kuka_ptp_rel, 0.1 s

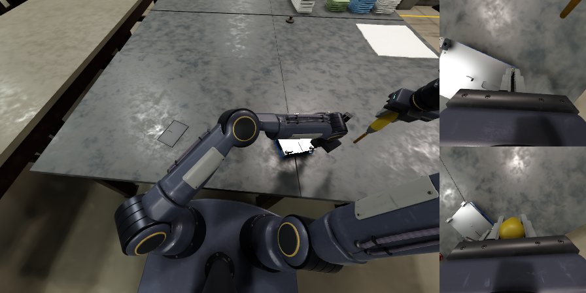R joints 2 11 -34 85 -6 50 -12, 466 -519 271, 38 -17 -91, -40 -92 0, 34. L joints -45 85 34 44 -62 54 26, 456 -384 90, 31 -34 -89, -80 -59 -6, 6. Torso joints 453. Base. Camera 40 4 691, 51 6 -86, 11 -99 0

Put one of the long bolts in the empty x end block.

R: GRIP(0.4)
L: PTP_REL {A1 0.06, A2 -0.04, A3 -0.05, A4 0.19, A5 -0.03, A6 -0.11, A7 0.09}
L: GRIP(0.2)
